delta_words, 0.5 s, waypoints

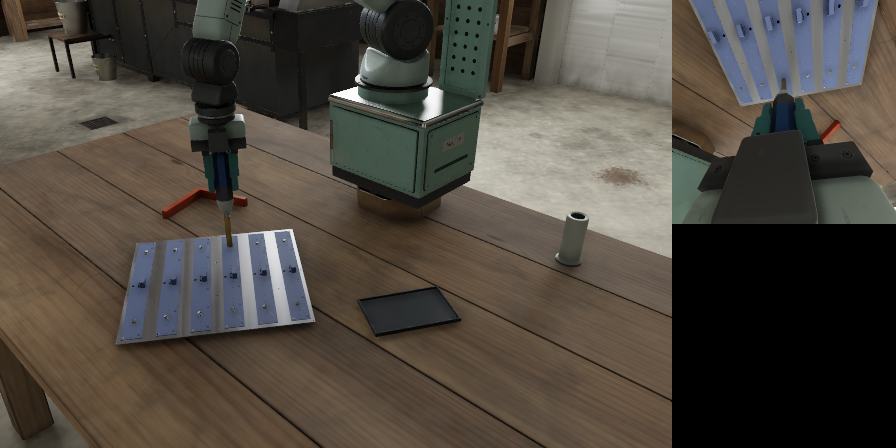R -208 463 996, 1 100 -1, -99 0 -17, 31. Camera 609, 0 48 88, 100 0 0

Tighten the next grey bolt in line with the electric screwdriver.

R left 10 up 3 tipaway 1 tipright 5 close 31
